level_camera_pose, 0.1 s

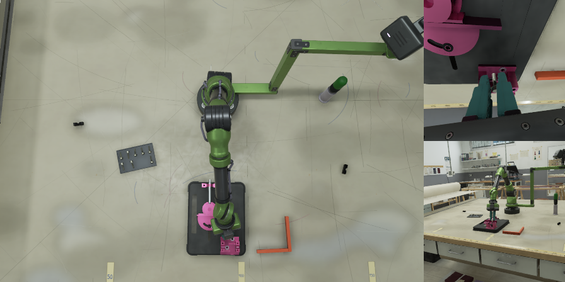R 65 1282 -113, 10 90 -42, 97 1 25, 14. Camera 1364, 1 98 18, 100 -1 0
R516821222510590458597501525014

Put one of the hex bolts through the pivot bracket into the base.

R520823219512587453597501525000
